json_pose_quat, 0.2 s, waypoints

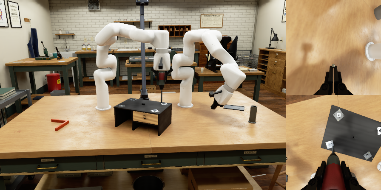R 402 92 309, 1 -1 -100, -21 -98 1, 36. L 365 452 99, -32 -42 -85, -88 -20 43, 2. Camera 1756 -84 585, -96 4 -27, 5 100 -1
{"right": {"position": [0.402, 0.092, 0.309], "rotation": [0.005, 0.994, -0.105, 0.007], "gripper": 0.036}, "left": {"position": [0.365, 0.452, 0.099], "rotation": [0.274, 0.773, -0.571, -0.007], "gripper": 0.002}}

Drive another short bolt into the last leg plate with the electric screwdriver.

{"right": {"position": [0.402, 0.092, 0.301], "rotation": [0.002, 0.994, -0.106, 0.009], "gripper": 0.000}, "left": {"position": [0.376, 0.406, 0.105], "rotation": [0.318, 0.740, -0.592, 0.024], "gripper": 0.000}}
